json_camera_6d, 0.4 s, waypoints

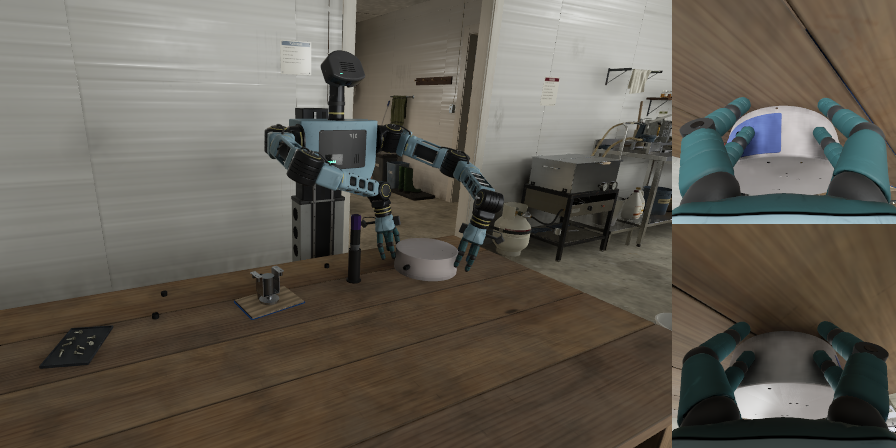R 195 96 1414, 22 95 21, 33 -28 90, 70, tips 19 -43 131, 19 43 131, -19 43 131, -19 -43 131. L 427 124 1336, -26 89 37, -34 27 -90, 70, tips 19 43 131, 19 -43 131, -19 -43 131, -19 43 131. Base. Camera 1320, 2 -95 -30
{"right": {"position": [0.195, 0.096, 1.414], "rotation": [-0.916, 0.129, 0.380, 0.334, -0.277, 0.901], "gripper": 0.070, "thumb": [0.019, -0.043, 0.131], "index": [0.019, 0.043, 0.131], "middle": [-0.019, 0.043, 0.131], "ring": [-0.019, -0.043, 0.131]}, "left": {"position": [0.427, 0.124, 1.336], "rotation": [0.905, 0.359, -0.230, -0.338, 0.273, -0.901], "gripper": 0.070, "thumb": [0.019, 0.043, 0.131], "index": [0.019, -0.043, 0.131], "middle": [-0.019, -0.043, 0.131], "ring": [-0.019, 0.043, 0.131]}, "base": [0.000, 0.000, 0.000]}

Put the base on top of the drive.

{"right": {"position": [0.203, 0.097, 1.412], "rotation": [-0.915, 0.131, 0.381, 0.335, -0.277, 0.901], "gripper": 0.070, "thumb": [0.019, -0.043, 0.131], "index": [0.019, 0.043, 0.131], "middle": [-0.019, 0.043, 0.131], "ring": [-0.019, -0.042, 0.131]}, "left": {"position": [0.419, 0.124, 1.339], "rotation": [0.904, 0.361, -0.230, -0.338, 0.273, -0.901], "gripper": 0.070, "thumb": [0.019, 0.043, 0.130], "index": [0.019, -0.043, 0.131], "middle": [-0.019, -0.043, 0.131], "ring": [-0.019, 0.041, 0.131]}, "base": [0.000, 0.000, 0.000]}
